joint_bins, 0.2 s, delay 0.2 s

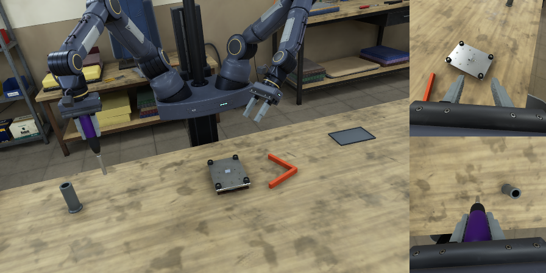R joints 12 31 -16 69 -10 72 -23, 508 -453 267, 1 1 -100, 0 -100 -1, 32. L joints 35 38 39 114 6 21 -83, 470 86 185, 25 -68 -69, -94 -35 0, 49. Torso joints 534. Base. Camera 1398 -246 688, -85 14 -50, 23 97 -12

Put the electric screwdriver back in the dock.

145 143 129 90 134 147 111 0 128 128 128 128 128 128 128 115 128 128 128 128
